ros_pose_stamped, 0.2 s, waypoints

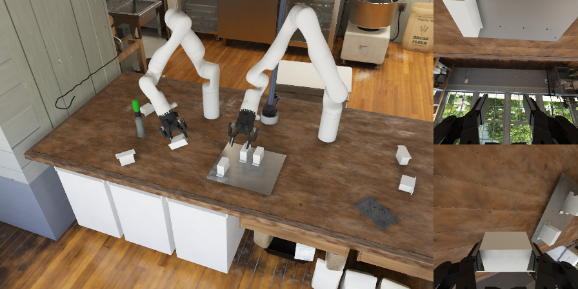R 437 -352 99, 13 49 -86, -21 86 45, 65. L 518 -10 211, 78 -1 -63, -1 100 -3, 58. Camera 1689 368 1190, -72 -30 -62, -36 93 -3
right_pose: {position: {x: 0.4371, y: -0.3524, z: 0.0988}, orientation: {x: -0.088, y: 0.961, z: 0.245, w: 0.092}}
right_gripper: {position: 0.0654}
left_pose: {position: {x: 0.5175, y: -0.0098, z: 0.2110}, orientation: {x: -0.012, y: 0.902, z: -0.013, w: 0.432}}
left_gripper: {position: 0.0583}

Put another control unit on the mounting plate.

right_pose: {position: {x: 0.4233, y: -0.3260, z: 0.1033}, orientation: {x: 0.031, y: 0.948, z: 0.312, w: 0.052}}
right_gripper: {position: 0.0556}
left_pose: {position: {x: 0.5346, y: 0.0344, z: 0.2374}, orientation: {x: -0.038, y: 0.909, z: -0.017, w: 0.415}}
